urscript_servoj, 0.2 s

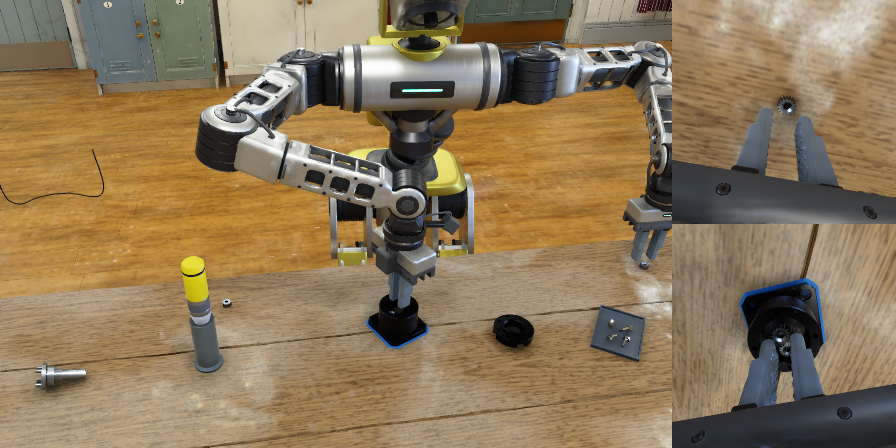R joints 94 25 -107 110 -91 75 -38, 374 -58 830, -1 0 -100, 85 53 0, 13. L joints 98 116 -118 126 -105 75 19, 215 455 788, 0 0 -100, 11 -99 0, 22. Torso joints 346. Base. Camera 1177 -194 1535, -82 3 -57, 3 100 0
servoj([1.6476, 0.4440, -1.8628, 1.9171, -1.5869, 1.3017, -0.6610]) # right
rq_move(224) # right
servoj([1.7085, 2.0238, -2.0594, 2.1963, -1.8382, 1.3115, 0.3349]) # left
rq_move(204) # left
set_torso([0.346])
set_base([0.000, 0.000, 0.0000])

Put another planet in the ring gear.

servoj([1.6395, 0.4404, -1.8678, 1.9131, -1.5959, 1.2956, -0.6593]) # right
rq_move(235) # right
servoj([1.7002, 2.0178, -2.0807, 2.1892, -1.8513, 1.2851, 0.3390]) # left
rq_move(197) # left
